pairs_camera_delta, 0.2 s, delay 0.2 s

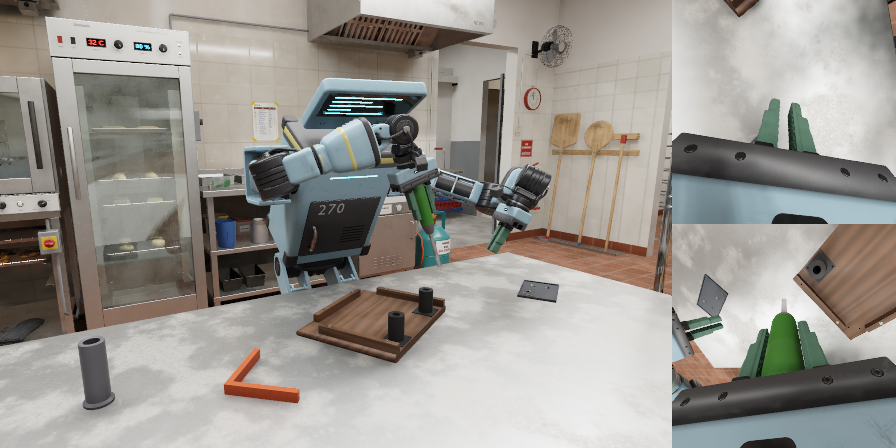R 215 -30 1029, 33 91 27, -87 40 -29, 34. L 434 65 1164, -47 88 13, -6 -17 98, 12. Base. Camera 421, -1 -98 -19

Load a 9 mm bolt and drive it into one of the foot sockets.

R: position x=-23 y=+21 z=-45 rotation rx=-5.3 ry=-2.5 rz=+15.6 grip=-10 | L: position x=+79 y=+28 z=+29 rotation rx=-1.0 ry=+19.5 rz=-12.2 | base forward=+0 left=+0 turn_left=+0.0
